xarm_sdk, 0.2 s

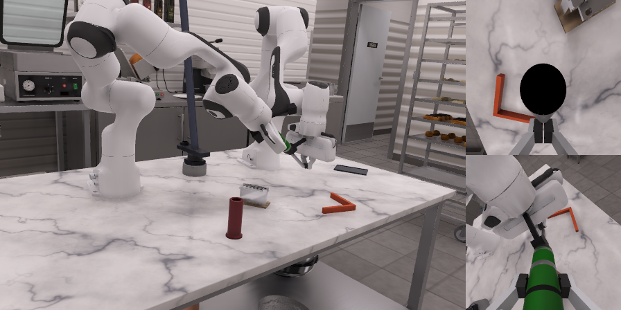R 468 -5 1007, 0 79 -61, 85 -33 -42, 35. L 468 155 899, 0 -3 -100, -100 0 0, 2. Camera 1328 -910 1257, -74 62 -25, 63 77 6
right.set_servo_cartesian([467.9, -5.2, 1006.9, -145.5, -42.2, 44.1])
right.set_gripper_position(374)
left.set_servo_cartesian([467.6, 154.8, 898.9, 179.9, -1.5, -90.1])
left.set_gripper_position(16)

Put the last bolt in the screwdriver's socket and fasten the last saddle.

right.set_servo_cartesian([467.7, -3.7, 1007.6, -139.8, -37.2, 35.4])
right.set_gripper_position(3)
left.set_servo_cartesian([467.7, 154.0, 899.7, 180.0, -1.7, -90.1])
left.set_gripper_position(2)
